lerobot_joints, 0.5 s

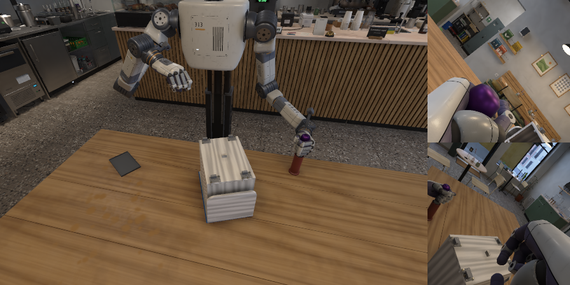R joints 29 32 -24 135 69 -79 -6, 402 -43 365, 12 32 -94, 33 88 34, 4, tips 17 33 106, 18 61 108, 7 43 74, -10 40 66, -21 39 59. L joints -22 7 38 92 127 -55 -21, 396 390 178, 62 -78 9, -77 -63 -9, 0, tips 36 -65 102, 20 -36 71, 6 -35 70, -9 -32 63, -22 -31 61. Torso joints 798. Base. Camera 1103 223 712, -77 -16 -62, -21 98 0
{"right_j1.pos": 29.2, "right_j2.pos": 31.7, "right_j3.pos": -23.6, "right_j4.pos": 135.1, "right_j5.pos": 68.5, "right_j6.pos": -78.7, "right_j7.pos": -5.9, "right_grip.pos": 4, "right_thumb_x.pos": 17.2, "right_thumb_y.pos": 33.1, "right_thumb_z.pos": 106.0, "right_index_x.pos": 18.5, "right_index_y.pos": 60.6, "right_index_z.pos": 108.0, "right_middle_x.pos": 6.6, "right_middle_y.pos": 43.5, "right_middle_z.pos": 74.2, "right_ring_x.pos": -9.8, "right_ring_y.pos": 40.3, "right_ring_z.pos": 66.0, "right_little_x.pos": -21.4, "right_little_y.pos": 39.3, "right_little_z.pos": 59.4, "left_j1.pos": -22.4, "left_j2.pos": 7.0, "left_j3.pos": 37.9, "left_j4.pos": 91.6, "left_j5.pos": 126.8, "left_j6.pos": -55.3, "left_j7.pos": -20.7, "left_grip.pos": 0, "left_thumb_x.pos": 36.2, "left_thumb_y.pos": -65.2, "left_thumb_z.pos": 101.8, "left_index_x.pos": 19.7, "left_index_y.pos": -35.7, "left_index_z.pos": 70.8, "left_middle_x.pos": 5.5, "left_middle_y.pos": -34.8, "left_middle_z.pos": 69.8, "left_ring_x.pos": -9.2, "left_ring_y.pos": -32.2, "left_ring_z.pos": 63.3, "left_little_x.pos": -21.7, "left_little_y.pos": -31.1, "left_little_z.pos": 60.7, "t1.pos": 797.9, "forward.pos": 0.0, "left.pos": 0.0, "turn_left.pos": 0.0}

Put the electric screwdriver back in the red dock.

{"right_j1.pos": 29.1, "right_j2.pos": 31.7, "right_j3.pos": -23.5, "right_j4.pos": 135.1, "right_j5.pos": 68.6, "right_j6.pos": -78.6, "right_j7.pos": -6.0, "right_grip.pos": 4, "right_thumb_x.pos": 17.1, "right_thumb_y.pos": 32.9, "right_thumb_z.pos": 106.0, "right_index_x.pos": 18.4, "right_index_y.pos": 60.5, "right_index_z.pos": 108.0, "right_middle_x.pos": 6.6, "right_middle_y.pos": 43.5, "right_middle_z.pos": 74.3, "right_ring_x.pos": -9.8, "right_ring_y.pos": 40.3, "right_ring_z.pos": 66.0, "right_little_x.pos": -21.1, "right_little_y.pos": 39.2, "right_little_z.pos": 59.0, "left_j1.pos": -22.4, "left_j2.pos": 7.1, "left_j3.pos": 37.7, "left_j4.pos": 92.0, "left_j5.pos": 126.2, "left_j6.pos": -54.6, "left_j7.pos": -20.1, "left_grip.pos": 0, "left_thumb_x.pos": 33.5, "left_thumb_y.pos": -70.2, "left_thumb_z.pos": 98.8, "left_index_x.pos": 21.5, "left_index_y.pos": -42.3, "left_index_z.pos": 53.3, "left_middle_x.pos": 6.2, "left_middle_y.pos": -45.2, "left_middle_z.pos": 56.9, "left_ring_x.pos": -10.3, "left_ring_y.pos": -42.0, "left_ring_z.pos": 55.4, "left_little_x.pos": -22.7, "left_little_y.pos": -40.1, "left_little_z.pos": 48.7, "t1.pos": 797.9, "forward.pos": 0.0, "left.pos": 0.0, "turn_left.pos": 0.0}
